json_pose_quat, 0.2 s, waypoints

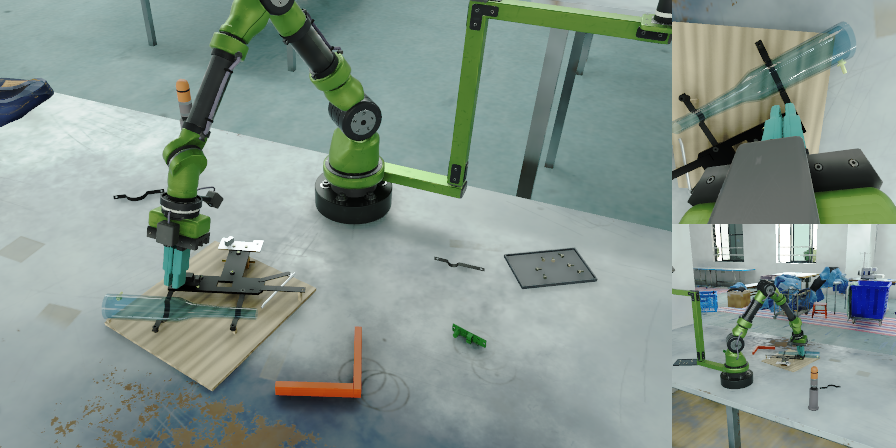R 420 -166 55, 34 -2 -94, 7 -100 5, 6. Camera 1054 430 787, -73 -33 -60, -41 91 0
{"arm": {"position": [0.420, -0.166, 0.055], "rotation": [0.019, 0.984, 0.038, 0.173], "gripper": 0.006}}

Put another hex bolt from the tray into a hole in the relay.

{"arm": {"position": [0.420, -0.166, 0.054], "rotation": [0.019, 0.984, 0.039, 0.173], "gripper": 0.021}}
